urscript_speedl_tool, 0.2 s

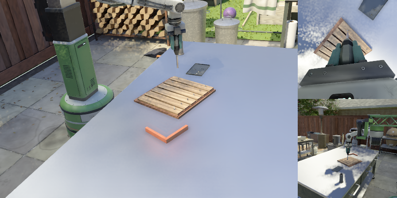R 82 587 1546, 0 100 1, 98 0 21, 31. Base. Camera 1559, -5 50 87, 99 10 0

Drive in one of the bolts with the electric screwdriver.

speedl(in_tool([-0.014, -0.003, 0.046, -0.01, -0.02, 0.03]), a=5)
rq_move(254)
set_base([0.000, 0.000, 0.00])
